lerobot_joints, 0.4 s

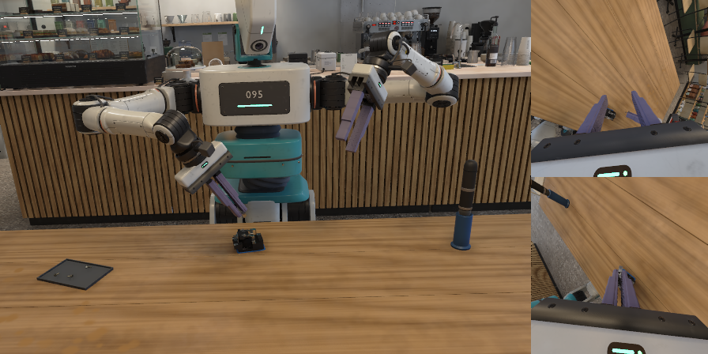R joints 89 37 -89 96 -64 70 21, 437 -34 136, -18 51 -84, 50 -69 -52, 7. L joints 90 75 -57 126 102 -79 -72, 429 226 297, 46 -40 -79, 66 -45 61, 56. Torso joints 290. Base. Camera 1406 72 552, -94 -4 -33, -3 100 -4
{"right_j1.pos": 89.5, "right_j2.pos": 36.9, "right_j3.pos": -89.4, "right_j4.pos": 95.6, "right_j5.pos": -64.2, "right_j6.pos": 70.2, "right_j7.pos": 21.0, "right_grip.pos": 6, "left_j1.pos": 89.7, "left_j2.pos": 75.4, "left_j3.pos": -57.3, "left_j4.pos": 125.5, "left_j5.pos": 102.3, "left_j6.pos": -79.4, "left_j7.pos": -72.2, "left_grip.pos": 44, "t1.pos": 290.3, "forward.pos": 0.0, "left.pos": 0.0, "turn_left.pos": 0.0}

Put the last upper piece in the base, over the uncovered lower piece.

{"right_j1.pos": 94.5, "right_j2.pos": 31.7, "right_j3.pos": -95.2, "right_j4.pos": 96.3, "right_j5.pos": -66.5, "right_j6.pos": 70.6, "right_j7.pos": 48.3, "right_grip.pos": 4, "left_j1.pos": 92.9, "left_j2.pos": 76.1, "left_j3.pos": -56.8, "left_j4.pos": 117.9, "left_j5.pos": 105.7, "left_j6.pos": -91.1, "left_j7.pos": -51.0, "left_grip.pos": 44, "t1.pos": 295.9, "forward.pos": 0.0, "left.pos": 0.0, "turn_left.pos": 0.0}
